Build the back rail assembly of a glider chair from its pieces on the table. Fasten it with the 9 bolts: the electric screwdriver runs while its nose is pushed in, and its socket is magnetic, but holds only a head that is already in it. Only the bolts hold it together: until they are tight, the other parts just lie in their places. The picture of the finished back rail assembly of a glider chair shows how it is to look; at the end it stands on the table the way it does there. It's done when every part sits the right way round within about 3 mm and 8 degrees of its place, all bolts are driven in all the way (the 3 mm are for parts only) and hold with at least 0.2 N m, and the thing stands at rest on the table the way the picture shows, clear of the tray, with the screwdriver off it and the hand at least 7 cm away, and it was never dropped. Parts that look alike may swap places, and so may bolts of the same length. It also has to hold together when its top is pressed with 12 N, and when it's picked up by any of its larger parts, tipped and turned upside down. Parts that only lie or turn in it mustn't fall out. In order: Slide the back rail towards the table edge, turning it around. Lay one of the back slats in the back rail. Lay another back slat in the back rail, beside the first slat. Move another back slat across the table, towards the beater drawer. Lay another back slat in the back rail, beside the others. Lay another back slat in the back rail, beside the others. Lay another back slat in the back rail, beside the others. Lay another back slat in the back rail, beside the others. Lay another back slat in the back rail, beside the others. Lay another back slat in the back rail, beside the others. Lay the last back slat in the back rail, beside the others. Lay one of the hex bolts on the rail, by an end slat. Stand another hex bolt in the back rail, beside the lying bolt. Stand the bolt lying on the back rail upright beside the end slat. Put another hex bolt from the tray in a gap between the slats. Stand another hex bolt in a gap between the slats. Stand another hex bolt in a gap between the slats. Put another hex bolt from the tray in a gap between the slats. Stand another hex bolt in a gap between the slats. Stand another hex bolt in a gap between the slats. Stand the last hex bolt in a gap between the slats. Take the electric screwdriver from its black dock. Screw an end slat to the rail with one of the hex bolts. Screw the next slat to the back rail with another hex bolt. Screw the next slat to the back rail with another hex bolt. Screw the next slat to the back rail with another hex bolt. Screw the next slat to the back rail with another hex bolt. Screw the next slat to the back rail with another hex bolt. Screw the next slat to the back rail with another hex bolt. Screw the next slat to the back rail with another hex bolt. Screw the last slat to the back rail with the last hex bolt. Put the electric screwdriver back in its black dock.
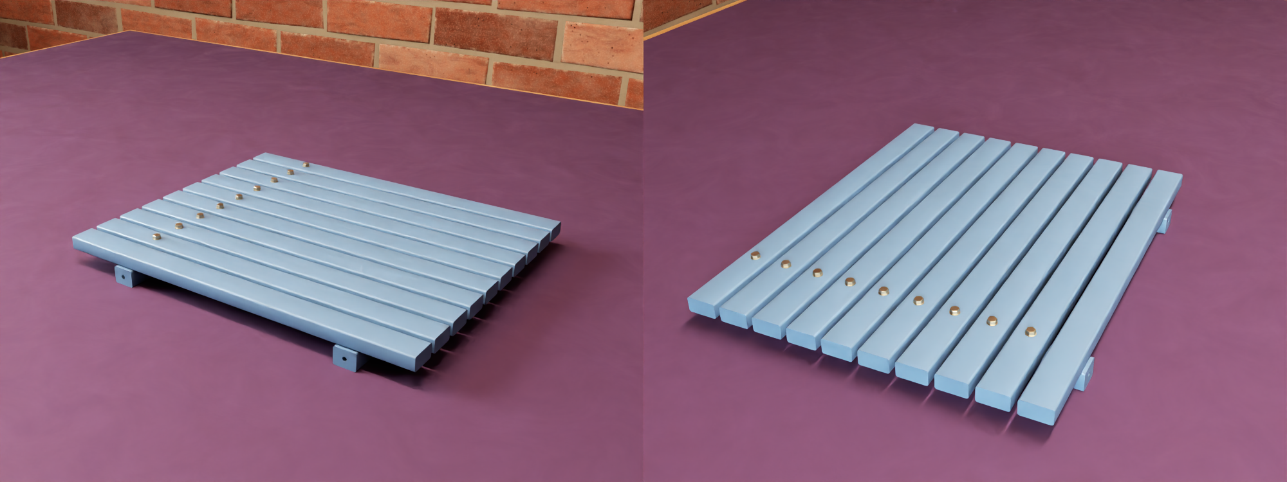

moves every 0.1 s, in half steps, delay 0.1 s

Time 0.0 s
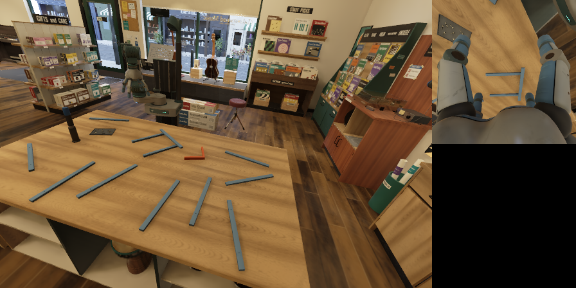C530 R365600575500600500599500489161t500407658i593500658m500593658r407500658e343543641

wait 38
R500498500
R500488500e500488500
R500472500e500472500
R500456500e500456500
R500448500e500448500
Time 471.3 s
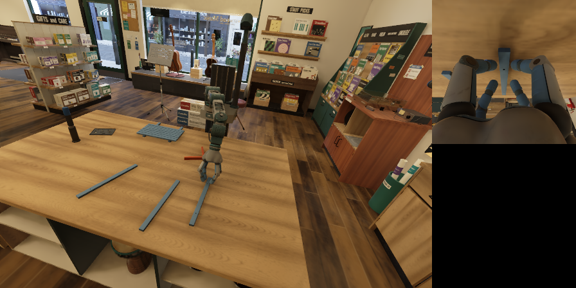C530 R506665432489588454555467423046t500468657i533500658m500533657r467500657e510589531

R502506500
R500502500
R498500500500502500500
hold
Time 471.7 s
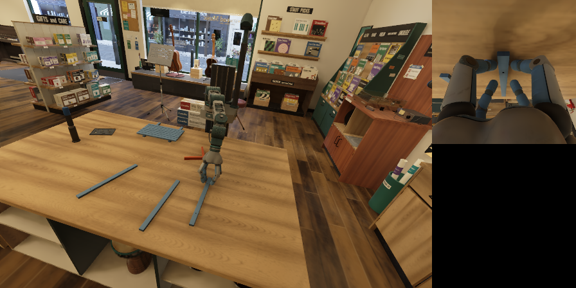C530 R506666432489588454555467423046t500468657i532500657m500533657r467500657e510590531

hold
R500500500t500503500i497500500m500496500r503500500
Rt500511500i488500500m500488500r511500500
Rt500511500m500488500r511500500
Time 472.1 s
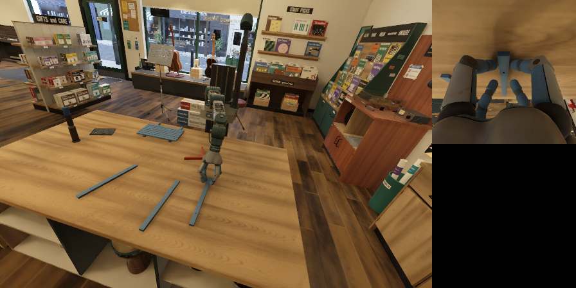C530 R506666432488588454554467423042t500470657i531500657m500531658r469500657e510590531

Rt500512500i488500500m500488500r512500500
Rt500498500i501500500m500494500r510500500
Rt500496499m500495500r505500500
Rt500499499i498500498m500498500
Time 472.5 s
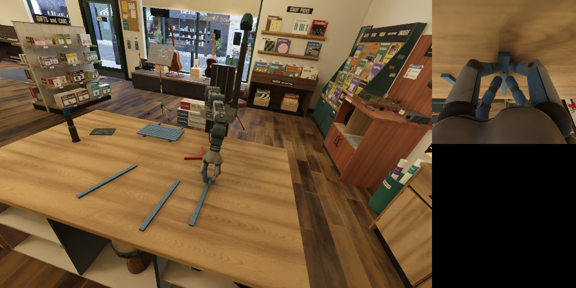C530 R506666432488588454554467423023t500476658i525500659m500518658r482500657e510590531

Rt500508498i489500497m500495498r503500498
Rt500512497i485500495m500492495r507500496
Rt500512496i483500493m500489494r510500494
Ri486500494m500492496
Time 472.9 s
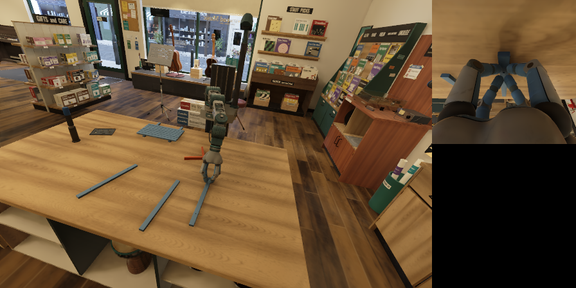C530 R506666432488588454554467423013t500480657i520500657m500512655r487500655e510590531

Rr505500497
Rm500496498r504500498
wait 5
R503502505
R508502515500502500500
R517502527502504500500
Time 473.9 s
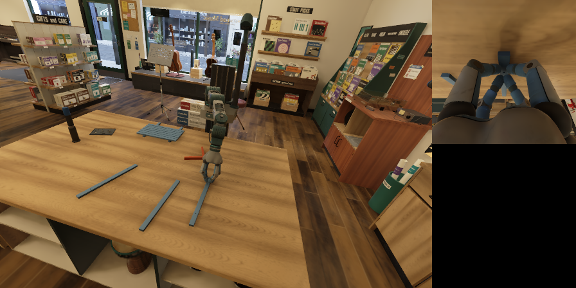C530 R506666433488588454554467423011t500480657i520500657m500510654r489500654e510587532

R524500537506506499500
R530500546508506498500
R532500554510506498500
R533500558512506497500e507468519
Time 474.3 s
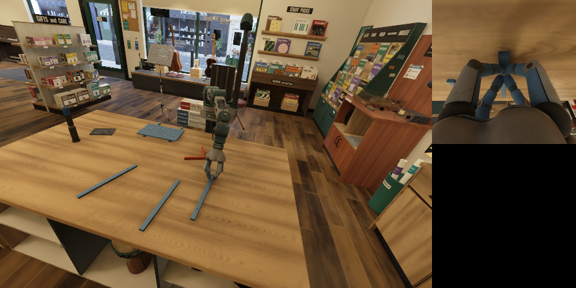C530 R512666441487590458550469419011t500480657i520500657m500510654r489500654e512579535

R533502558513508495500
R531502558511506495500
R533500558510506498500
R534500559508504498500
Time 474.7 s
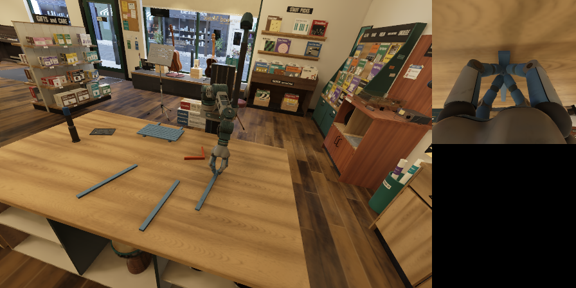C530 R519666454488593465545474415011t500480657i520500657m500510654r489500654e514572539

R529498559504504499500
R528498561502504500500
R530500560
R530502560502502500500
